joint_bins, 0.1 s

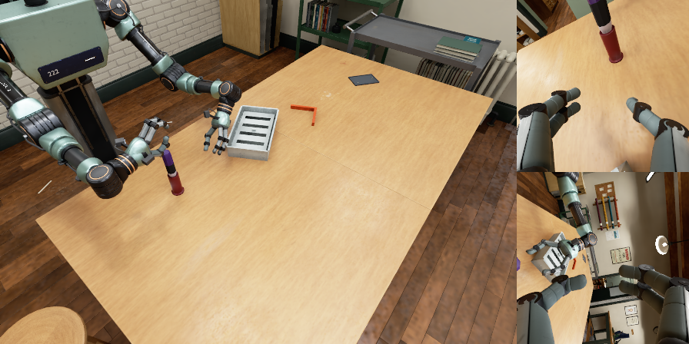R joints 57 -2 35 91 -98 -81, 636 15 313, -16 99 4, 14 -2 99, 40, tips 0 -29 129, 12 28 131, -12 28 131. L joints 29 16 72 63 -89 -16, 611 193 102, 22 -73 -65, -91 8 -40, 66, tips 0 43 146, 12 -40 147, -12 -40 147. Torso joints 691. Base. Camera 1317 -348 877, -45 52 -72, 76 65 -1

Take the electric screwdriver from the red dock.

128 128 128 128 128 128 82 128 128 128 128 128 128 128 128 128 121 124 129 141 138 138 78 128 122 127 128 131 127 128 132 127 128 128 128 128
